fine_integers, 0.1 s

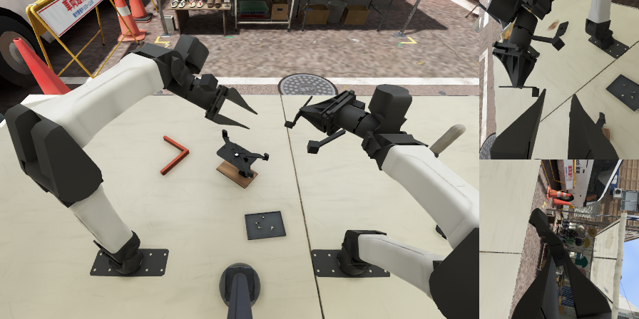R 384 -174 256, 81 55 -19, 0 33 95, 15. L 292 -19 311, -16 -87 -47, -60 46 -65, 34. Camera -85 0 639, 62 0 -78, 0 -100 0
38383,-17444,25629,6842,18566,13209,1541,29222,-1938,31128,6504,-22725,12697,3440

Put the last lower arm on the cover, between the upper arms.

35640,-15075,28424,6410,17636,14926,541,28347,-3376,32201,6483,-21754,12483,3438
